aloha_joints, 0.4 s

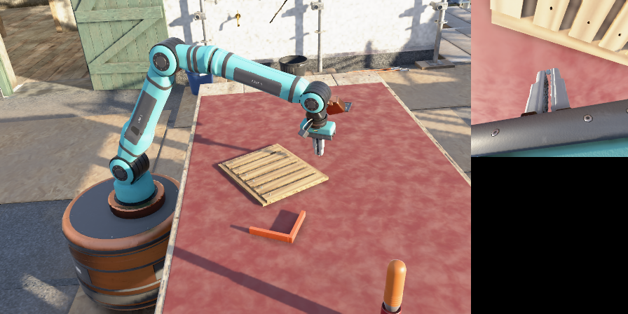R joints 25 26 79 11 74 -89, 849 -317 65, 8 15 -98, -88 48 0, 6. Base. Camera 611 -1668 832, -4 87 -49, 100 0 -8
[0.430, 0.457, 1.384, 0.195, 1.288, -1.547, 0.06, 0.000, 0.000, 0.000]

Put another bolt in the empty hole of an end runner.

[0.494, 0.495, 1.345, 0.068, 1.293, -1.562, 0.00, 0.000, 0.000, 0.000]
